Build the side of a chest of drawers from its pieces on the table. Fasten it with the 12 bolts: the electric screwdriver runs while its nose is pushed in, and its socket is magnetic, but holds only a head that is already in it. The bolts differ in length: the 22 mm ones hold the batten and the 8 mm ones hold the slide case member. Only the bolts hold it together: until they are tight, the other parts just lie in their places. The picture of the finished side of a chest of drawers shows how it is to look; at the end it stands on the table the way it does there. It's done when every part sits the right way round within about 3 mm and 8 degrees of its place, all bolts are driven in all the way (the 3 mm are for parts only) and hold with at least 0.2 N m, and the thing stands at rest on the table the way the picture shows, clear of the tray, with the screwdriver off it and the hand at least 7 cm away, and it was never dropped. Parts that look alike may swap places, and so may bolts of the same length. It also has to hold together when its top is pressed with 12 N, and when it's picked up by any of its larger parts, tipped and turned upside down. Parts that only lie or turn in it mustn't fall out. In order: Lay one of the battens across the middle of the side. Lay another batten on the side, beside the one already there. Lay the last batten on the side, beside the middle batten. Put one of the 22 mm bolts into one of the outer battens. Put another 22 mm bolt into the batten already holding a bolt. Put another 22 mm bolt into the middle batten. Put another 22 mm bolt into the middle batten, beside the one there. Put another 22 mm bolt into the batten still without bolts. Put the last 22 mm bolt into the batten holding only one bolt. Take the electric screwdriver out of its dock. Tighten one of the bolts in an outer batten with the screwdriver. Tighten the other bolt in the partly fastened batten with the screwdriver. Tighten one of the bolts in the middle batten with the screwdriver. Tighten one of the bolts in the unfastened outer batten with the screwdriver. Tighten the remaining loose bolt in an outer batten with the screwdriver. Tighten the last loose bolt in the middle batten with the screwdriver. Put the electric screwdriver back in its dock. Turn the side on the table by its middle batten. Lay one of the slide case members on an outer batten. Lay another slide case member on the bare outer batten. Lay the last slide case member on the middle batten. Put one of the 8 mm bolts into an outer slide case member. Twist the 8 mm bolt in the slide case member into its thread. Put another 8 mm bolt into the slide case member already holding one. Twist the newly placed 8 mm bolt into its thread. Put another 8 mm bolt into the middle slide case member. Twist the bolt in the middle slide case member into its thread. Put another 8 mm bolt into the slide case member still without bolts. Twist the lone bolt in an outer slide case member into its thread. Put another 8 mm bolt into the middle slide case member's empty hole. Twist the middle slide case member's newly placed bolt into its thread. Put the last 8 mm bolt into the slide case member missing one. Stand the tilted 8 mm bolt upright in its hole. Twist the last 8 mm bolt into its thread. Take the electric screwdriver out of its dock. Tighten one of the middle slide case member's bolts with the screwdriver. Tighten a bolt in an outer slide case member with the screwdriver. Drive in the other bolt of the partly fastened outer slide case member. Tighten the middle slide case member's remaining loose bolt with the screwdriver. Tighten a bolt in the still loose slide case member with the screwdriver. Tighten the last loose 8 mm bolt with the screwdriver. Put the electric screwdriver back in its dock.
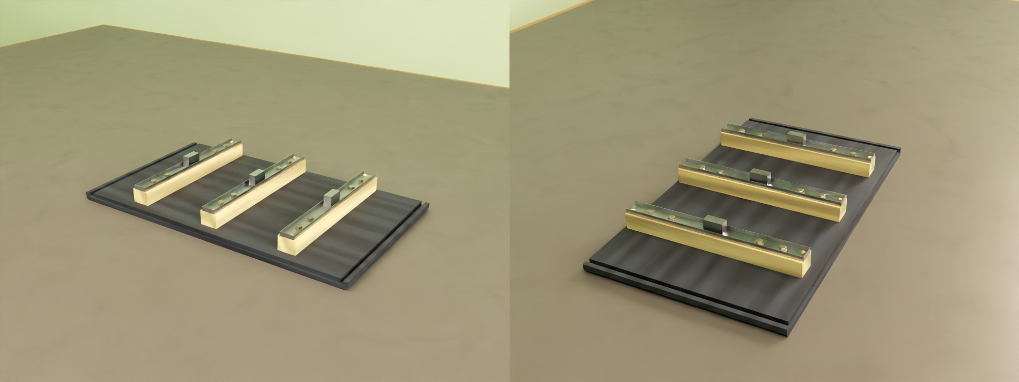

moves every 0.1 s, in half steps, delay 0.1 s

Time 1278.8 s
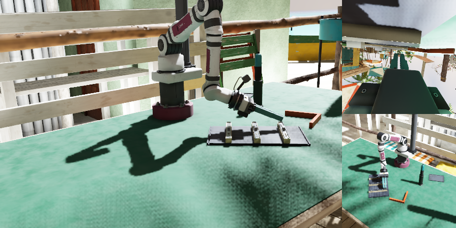C515 R591587542591539483518501598006

hold
hold
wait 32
R500504502
R500506502
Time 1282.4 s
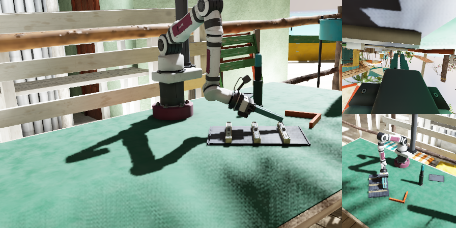C515 R591587542590539483518501598006

R500508502
R500508502
hold
hold
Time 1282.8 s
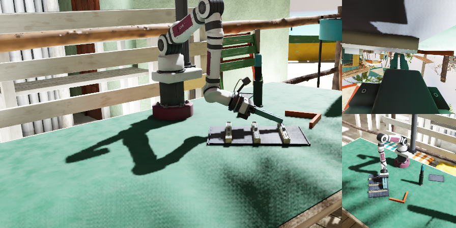C515 R591589543590539483518501598006

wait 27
R500504498
R500506498
hold
R500502500
